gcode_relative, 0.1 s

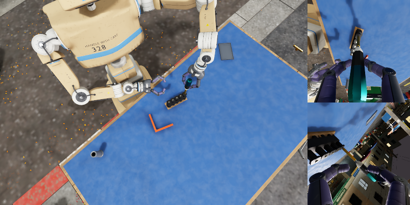R 386 195 180, 35 92 -18, -56 36 74, 40, tips 0 -29 130, 0 28 131. L 470 296 246, 12 -34 -93, 93 37 -1, 23, tips 0 18 145, 0 -21 146. Base. Camera 715 -10 1136, -27 8 -96, 46 88 -5

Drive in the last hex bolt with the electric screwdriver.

T1 G91 G1 X0.0 Y0.0 Z0.0 A0.0 B0.0 C0.0 S39.5
T2 G91 G1 X0.0 Y-0.2 Z-0.6 A0.0 B0.0 C0.0 S7.5
